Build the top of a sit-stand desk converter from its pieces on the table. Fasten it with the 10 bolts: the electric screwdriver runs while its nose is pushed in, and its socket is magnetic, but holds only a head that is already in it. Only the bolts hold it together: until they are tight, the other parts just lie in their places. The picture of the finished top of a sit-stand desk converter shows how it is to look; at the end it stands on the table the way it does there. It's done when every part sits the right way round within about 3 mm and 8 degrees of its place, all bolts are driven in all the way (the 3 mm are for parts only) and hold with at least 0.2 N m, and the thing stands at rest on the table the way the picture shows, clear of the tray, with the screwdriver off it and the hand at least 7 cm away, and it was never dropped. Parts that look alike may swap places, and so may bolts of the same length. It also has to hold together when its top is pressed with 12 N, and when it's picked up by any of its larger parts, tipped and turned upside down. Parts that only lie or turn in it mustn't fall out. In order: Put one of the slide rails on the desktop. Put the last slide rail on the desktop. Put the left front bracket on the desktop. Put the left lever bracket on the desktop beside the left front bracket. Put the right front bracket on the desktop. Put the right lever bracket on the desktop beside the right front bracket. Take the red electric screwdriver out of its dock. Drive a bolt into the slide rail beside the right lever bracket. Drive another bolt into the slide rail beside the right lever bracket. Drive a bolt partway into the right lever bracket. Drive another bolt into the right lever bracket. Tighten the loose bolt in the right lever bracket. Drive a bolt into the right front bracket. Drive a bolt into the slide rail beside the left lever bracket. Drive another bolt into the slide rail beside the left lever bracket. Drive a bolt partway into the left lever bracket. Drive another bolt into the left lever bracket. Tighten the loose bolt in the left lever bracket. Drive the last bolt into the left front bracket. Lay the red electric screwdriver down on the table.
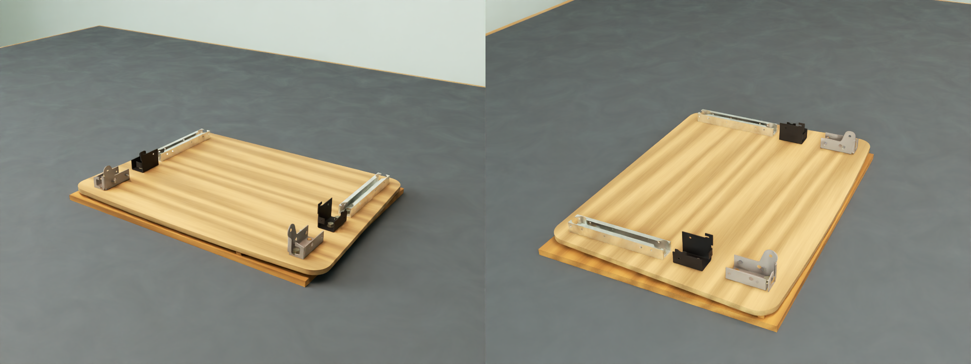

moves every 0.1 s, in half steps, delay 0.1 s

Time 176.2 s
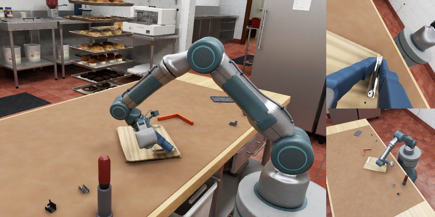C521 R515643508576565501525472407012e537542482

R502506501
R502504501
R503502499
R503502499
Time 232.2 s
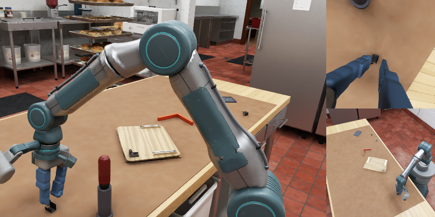C521 R425643420495599488450487415025e505525406

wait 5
R503498499
hold
hold
hold
hold
R503500502
R505502503502502501500
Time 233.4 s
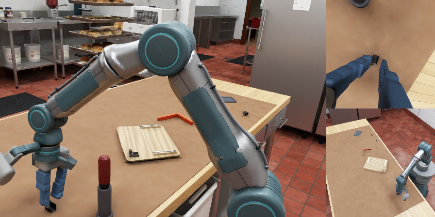C521 R425643420495599488449487415025e504525406

R505506503
R504506500
R503506502
R503506499
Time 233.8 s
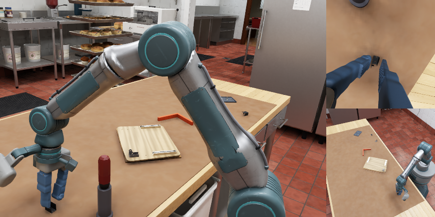C521 R425645420494599489449487415025e504526406

R503506499
R502508501
R503508502
R502508501
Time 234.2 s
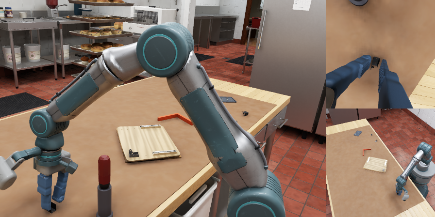C521 R425647420494599489449487415025e503526406

R502506501
R502506501
R502506501
R503506499
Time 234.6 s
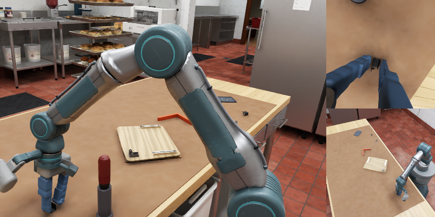C521 R425649420494599489449487415025e502527407

R503506499
R502506501
R499506502
R500506500
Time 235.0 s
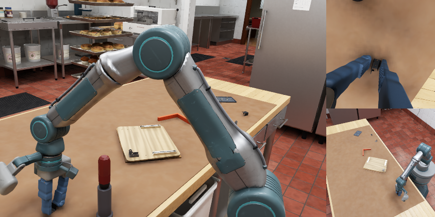C521 R425651420494599489449487415025e501528407

R503506499
R503498499
hold
hold
hold
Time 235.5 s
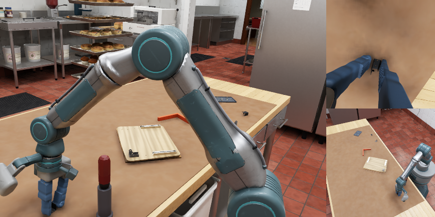C521 R425652420494599489449487415025e501528407

hold
hold
R503498499498500499485
hold
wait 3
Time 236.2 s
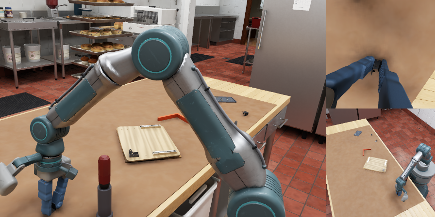C521 R425652420495599488449487415017e501528407

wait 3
R502496501
R502492501
R502486501
R503476499
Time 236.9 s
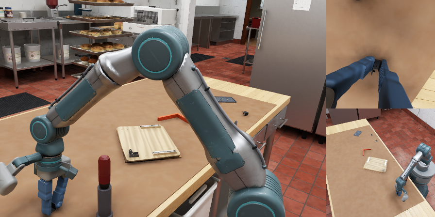C521 R425651420495599488449487415017e501528407

R503466499
R502460501
R501458503
R502464501
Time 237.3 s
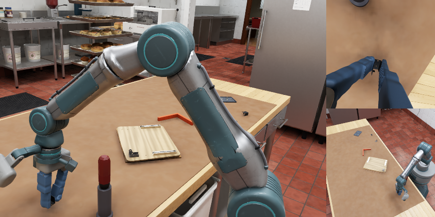C521 R425644420494599488449487415017e504526406

R503476499
R503488499
R502494501
hold
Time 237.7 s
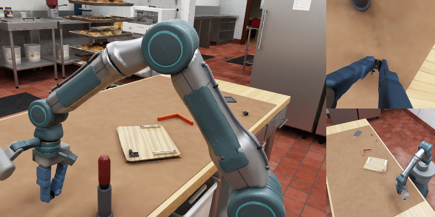C521 R425640420495599488449487415017e506524406

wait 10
R502496501
R502484501
R503468502
R505450503
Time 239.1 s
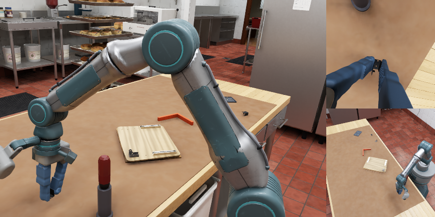C521 R425638420495599488449487415017e506524406

R511442509502498501500
R527448529502492501500
R546464553502484501500
R562480573503478499500
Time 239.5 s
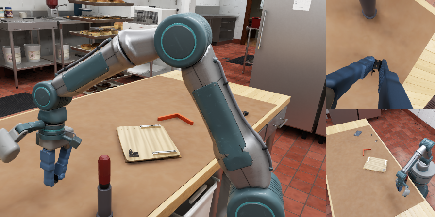C521 R429628424494599489452487413017e512520405

R570490580504476497500
R573496582504476497500
R575498583504474497500
R572500581504476497500
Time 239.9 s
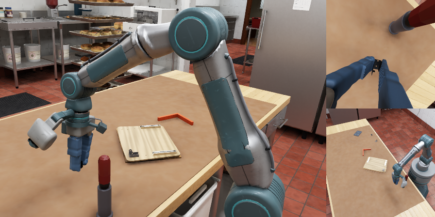C521 R443626441496599489468489406017e520517410

R566498578504476497500
R568498579502476497500
R571496583501476498500
R572496584501476498500
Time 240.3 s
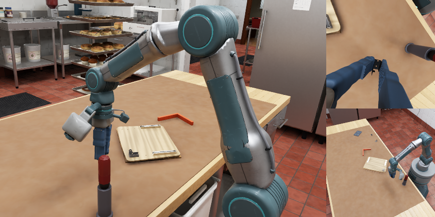C521 R458626458499599489486489402017e526516415

R572496584501474498500
R571498586501474498500
R573500587499476497500
R571500583499476497500
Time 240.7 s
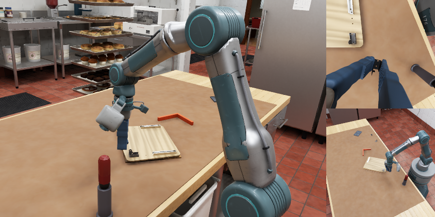C521 R473626476501599488505488401017e530517421

R565500577499476497500
R562504573501478498500
R559512572501480498500
R547534556501486498500
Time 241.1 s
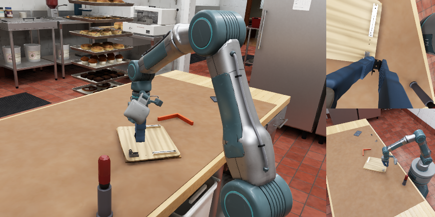C521 R487627492503599487521487403017e533519430

R531556538501492498500
R517564519
R510556508
R506542501
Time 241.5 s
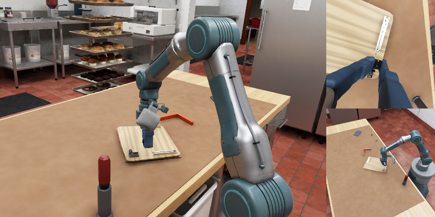C521 R493639500505599487526486405016e532523438

R504530500
R501520498
R499514497
R499506497
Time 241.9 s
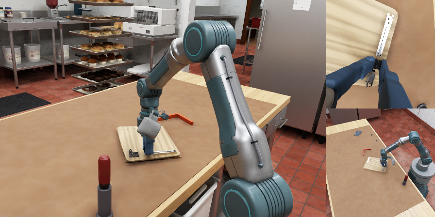C521 R494645500505599487526486405016e531526441

hold
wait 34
R501498498
R499502502
R497504501
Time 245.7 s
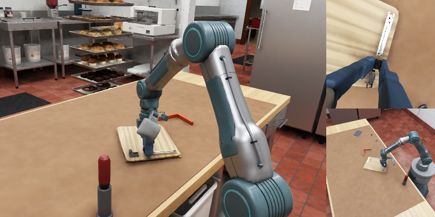C521 R494646500505599487526486405016e531526442

R498504499
R499504497
R500504496
R500504496
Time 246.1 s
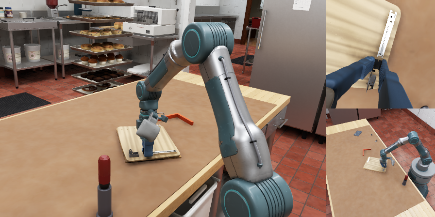C521 R493648501505599487526486405016e530527443

hold
R499502497
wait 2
R499502497499500502500
hold
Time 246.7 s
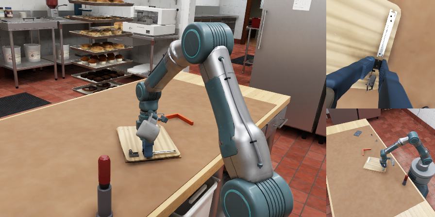C521 R493648501505599488526487404016e530527443

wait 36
R502500497
R502498497500500500514
R502498497500500500508
hold
hold
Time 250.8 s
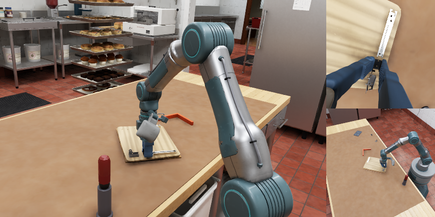C521 R493648501504599487526487404017e530527443

hold
hold
hold
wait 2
R500496496
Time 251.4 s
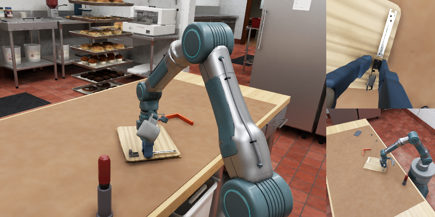C521 R493648500504599487526487404024e530527443

R500488496
R502474497
R501464498
R501462498
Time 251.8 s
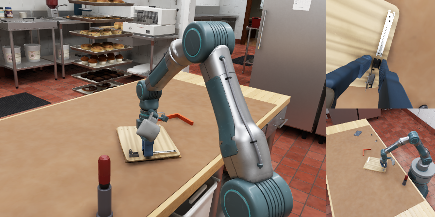C521 R493646500504599487526487404024e531526442

R501470498
hold
R501494498
hold
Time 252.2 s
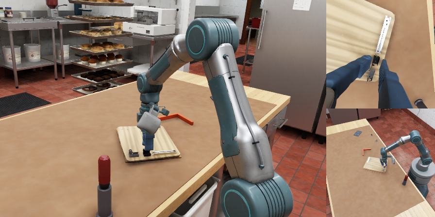C521 R493640500504599487526487404024e532524439

hold
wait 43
R499500497498496499500
R499504497497494498500
R499508497
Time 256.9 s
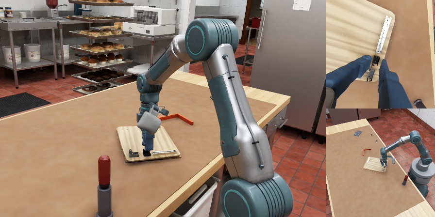C521 R493640500505599486528486405024e532524440

R500508496
R500506496
R499506497
R500506500
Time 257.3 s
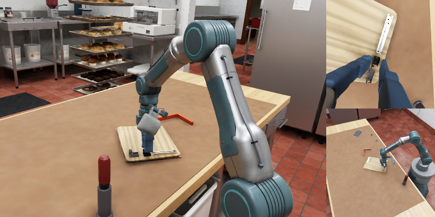C521 R493642500505599486529485405024e531525441

R501508498
R501506498
R499506497
R499506497
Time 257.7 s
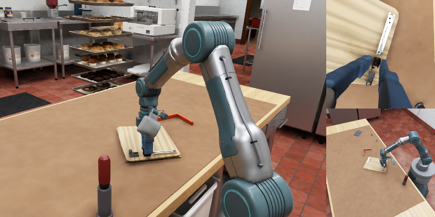C521 R493644500505599486529485405024e530526442

R500506496
R502506497
R501506498
R501508498
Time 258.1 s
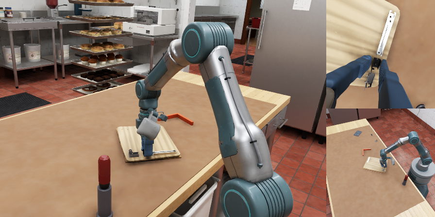C521 R493646500505599486529485405024e530527442

R499508497
R500508496
R500506496
R501498498
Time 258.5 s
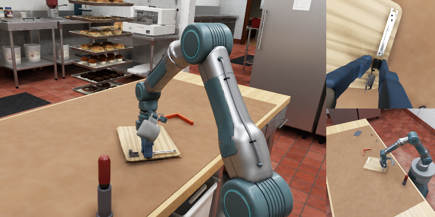C521 R493648500505599486529485405024e529527443

hold
hold
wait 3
R500498496500500500486
hold
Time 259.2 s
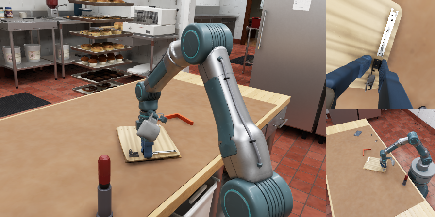C521 R493648500505599486529485405024e529527443

hold
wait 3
R501496498
R501492498
R501486498
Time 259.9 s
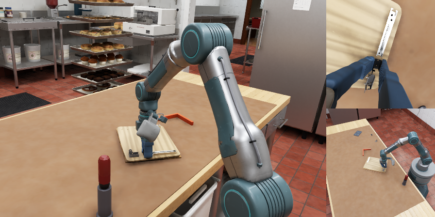C521 R493648500505599486529485405017e529527443

R501478498
R501470498
R499462497
R499458497
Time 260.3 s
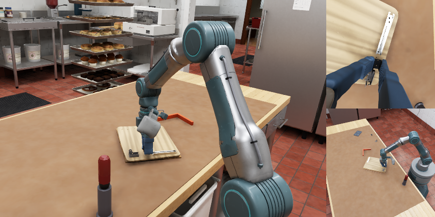C521 R493643500505599486529485405017e531526442

R499462497
R501472498
R501484498
hold
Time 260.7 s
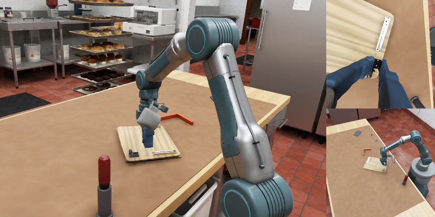C521 R493637500505599486529485405017e532524439

hold
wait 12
R501500498
R500504500502502501500
R499512502501504503500
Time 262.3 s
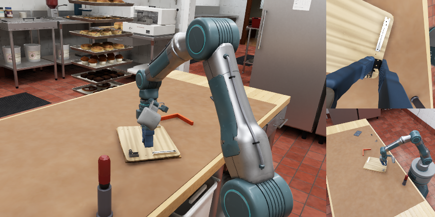C521 R493637500505599486529485405017e532524439

R500520504
R500528504
R500528500
R500526496
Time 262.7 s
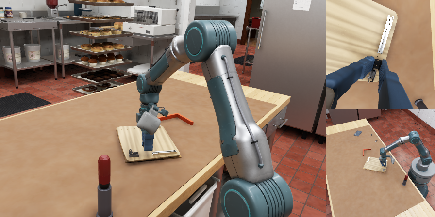C521 R493642501504599485527485405017e531525441

R502518497
R501508498
R501502498
hold
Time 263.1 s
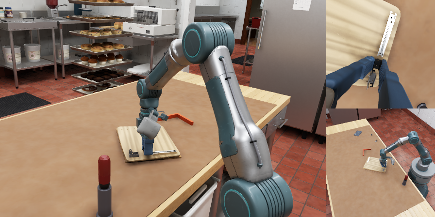C521 R493646501504599486527485405017e530527443

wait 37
R499498497
R498502495
R500504496
R499504497
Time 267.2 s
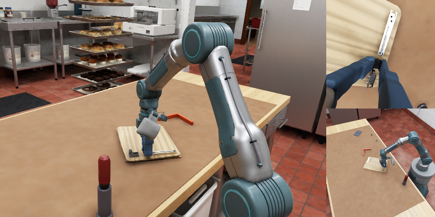C521 R493647501504599486527485405017e530527443

R501504498
R501504498
R502502497
hold
